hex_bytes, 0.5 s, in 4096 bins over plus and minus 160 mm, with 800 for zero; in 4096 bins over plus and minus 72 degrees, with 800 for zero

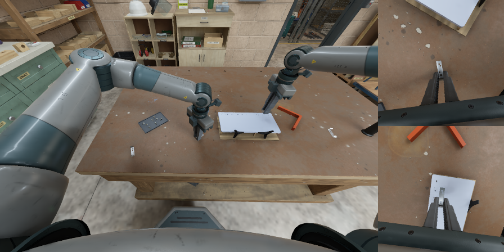R 398 461 488, -1 100 -1, -2 -1 -100, 13. L 43 543 381, -1 100 1, 58 1 -82, 13. Base. Camera 560, 0 77 64, 100 0 0

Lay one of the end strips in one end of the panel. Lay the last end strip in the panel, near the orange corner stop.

885778963800800800EB7800800800800800800EC7800800800
